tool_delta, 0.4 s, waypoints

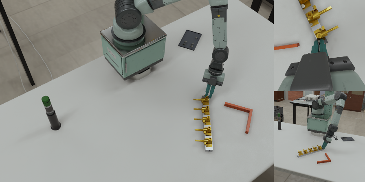R 349 1238 939, -12 93 -35, -94 0 33, 8. Camera 1276, 0 79 61, 100 0 0

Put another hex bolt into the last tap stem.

R498500504500500500492
